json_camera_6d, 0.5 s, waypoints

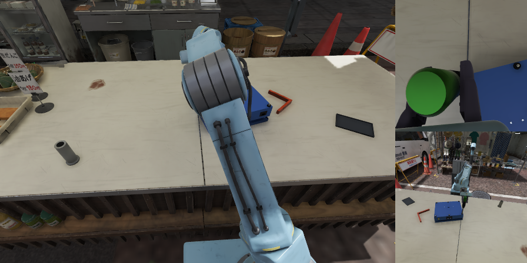R 2 -299 782, -13 -11 99, 97 -22 10, 31. Base. Camera 607, 0 -70 -72
{"arm": {"position": [0.002, -0.299, 0.782], "rotation": [-0.208, -0.968, -0.139, 0.970, -0.223, 0.101], "gripper": 0.031}, "base": [0.000, 0.000, 0.000]}

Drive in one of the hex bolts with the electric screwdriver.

{"arm": {"position": [0.002, -0.299, 0.783], "rotation": [-0.202, -0.969, -0.139, 0.970, -0.218, 0.109], "gripper": 0.000}, "base": [0.000, 0.000, 0.000]}
